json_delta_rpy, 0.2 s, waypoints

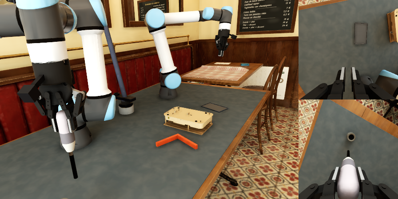R 464 -664 1062, -1 0 -100, -89 -45 1, 33. L 428 538 1092, -1 -26 -97, -29 -93 25, 11. Camera 913 -887 1257, -59 74 -32, 79 61 -6

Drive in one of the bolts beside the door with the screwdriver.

{"right": {"position": {"x": -9.5, "y": 48.8, "z": -3.0}, "rotation": {"roll": 0.2, "pitch": 0.1, "yaw": 0.0}, "grip": 0.27}, "left": {"position": {"x": -0.1, "y": 0.1, "z": -0.1}}}
